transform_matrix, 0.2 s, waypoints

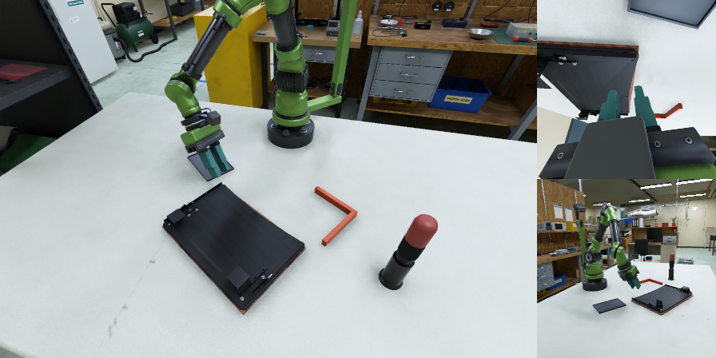R 155 -322 89, 48 12 -87, -48 87 -14, 25. Camera 678 -441 542, -65 33 -69, 47 88 -2
matrix: -0.735 -0.478 0.481 0.155 -0.483 0.867 0.124 -0.322 -0.477 -0.141 -0.868 0.089; gripper: 0.025

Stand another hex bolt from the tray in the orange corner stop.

matrix: -0.740 -0.485 0.466 0.107 -0.487 0.864 0.128 -0.308 -0.464 -0.132 -0.876 0.079
